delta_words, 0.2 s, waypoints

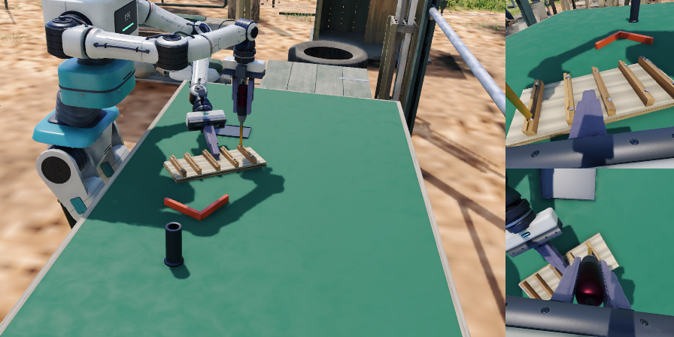R 5 670 1660, 1 100 1, 97 -1 -24, 33. L -74 807 1605, 30 45 -84, -94 0 -34, 0. Base. Camera 1598, 3 47 88, 100 -6 0

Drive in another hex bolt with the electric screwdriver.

R down 2 near 1 tipaway 0 close 33 L left 1 down 11 away 2 tipaway 1 ccw 1 tipleft 1 B500500499
